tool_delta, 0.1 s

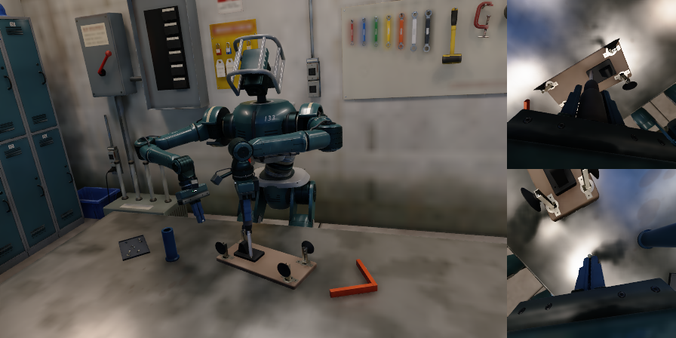R -251 588 1217, 22 94 -25, -77 0 -64, 2. L -69 498 1040, -1 100 -1, -17 0 99, 36. Base. Camera 677, -3 32 95, 100 10 0

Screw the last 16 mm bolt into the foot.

R500500500500500500498 L500501500500500500464 B500500500
